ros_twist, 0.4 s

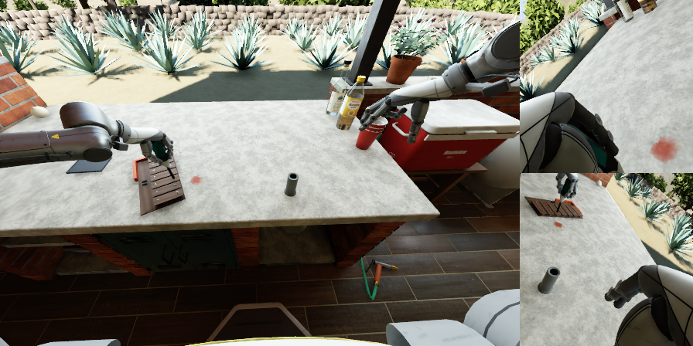R 539 -379 281, 0 0 -100, 64 77 0, 104, tips 9 -10 133, 26 112 135, 7 112 136, -11 43 71. L 623 321 141, 6 -1 -100, -84 53 -6, 21, tips 16 -32 133, 25 -65 135, 7 -75 136, -12 -65 131. Base. Camera 134 -4 552, 69 -3 -72, -4 -100 0

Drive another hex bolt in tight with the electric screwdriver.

right_twist: {linear: {x: 0.000, y: 0.000, z: 0.000}, angular: {x: 0.00, y: 0.00, z: 0.00}}
right_gripper: {position: 0.103}
right_thumb: {thumb_x: 0.000, thumb_y: 0.000, thumb_z: 0.000}
right_index: {index_x: 0.000, index_y: 0.000, index_z: 0.000}
right_middle: {middle_x: 0.000, middle_y: 0.000, middle_z: 0.000}
right_ring: {ring_x: 0.000, ring_y: 0.000, ring_z: 0.000}
left_twist: {linear: {x: 0.000, y: 0.001, z: -0.002}, angular: {x: 0.00, y: 0.00, z: 0.00}}
left_gripper: {position: 0.007}
left_thumb: {thumb_x: 0.000, thumb_y: 0.000, thumb_z: 0.000}
left_index: {index_x: 0.000, index_y: 0.000, index_z: 0.000}
left_middle: {middle_x: 0.000, middle_y: 0.000, middle_z: 0.000}
left_ring: {ring_x: 0.000, ring_y: 0.000, ring_z: 0.000}
cmd_vel: {linear: {x: 0.000, y: 0.000}, angular: {z: 0.000}}
